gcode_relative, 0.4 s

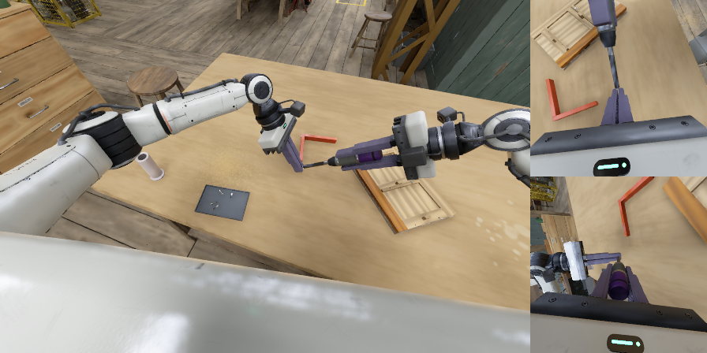R 464 -147 161, 19 73 -65, -37 -57 -74, 29. L 492 -43 72, -13 -50 -86, -97 26 0, 2. Base. Camera 140 10 540, 54 8 -84, 14 -99 0

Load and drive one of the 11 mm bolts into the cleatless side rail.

T1 G91 G1 X0.8 Y0.7 Z1.2 A2.1 B20.6 C-18.3 S0.0
T2 G91 G1 X0.0 Y-1.3 Z0.5 A0.0 B0.0 C0.0 S0.0
